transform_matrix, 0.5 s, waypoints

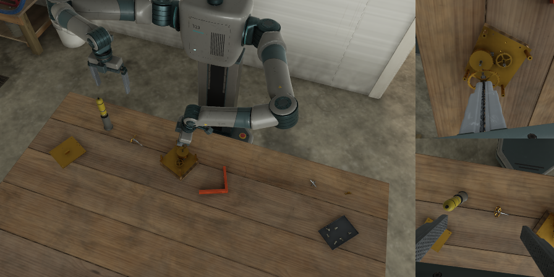R 441 -335 339, 0 0 -100, 0 100 0, 128. L 516 -5 168, -8 -28 -96, 97 19 -14, 3. Base. Camera 1315 351 1468, -54 -16 -82, -31 95 2
right matrix: -1.000 0.002 -0.002 0.441 0.002 1.000 0.000 -0.335 0.002 0.000 -1.000 0.339; gripper: 0.128
left matrix: -0.219 0.973 -0.078 0.516 0.940 0.189 -0.283 -0.005 -0.260 -0.135 -0.956 0.168; gripper: 0.003
base: 0.000 0.000 0.000

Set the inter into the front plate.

right matrix: -1.000 0.002 -0.002 0.441 0.002 1.000 0.000 -0.335 0.002 0.000 -1.000 0.340
left matrix: -0.040 0.998 -0.054 0.510 0.933 0.018 -0.360 -0.058 -0.358 -0.065 -0.931 0.136; gripper: 0.000
